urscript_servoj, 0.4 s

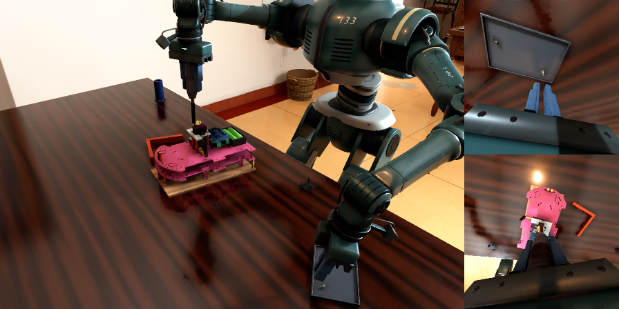R joints 99 28 -85 81 -83 100 34, 521 -129 284, 0 0 -100, 34 -94 0, 31. L joints 70 53 -82 61 -86 66 136, 568 403 52, 17 -19 -97, 75 66 0, 10. Torso joints 376. Base. Camera 1024 696 634, -53 -68 -51, -79 62 0
servoj([1.7314, 0.4839, -1.4898, 1.4073, -1.4558, 1.7412, 0.5892]) # right
rq_move(182) # right
servoj([1.2162, 0.9261, -1.4293, 1.0707, -1.5021, 1.1478, 2.3672]) # left
rq_move(232) # left
set_torso([0.376])
set_base([0.000, 0.000, 0.0000])

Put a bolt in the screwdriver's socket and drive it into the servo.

servoj([1.7271, 0.4852, -1.4913, 1.4110, -1.4594, 1.7362, 0.5908]) # right
rq_move(254) # right
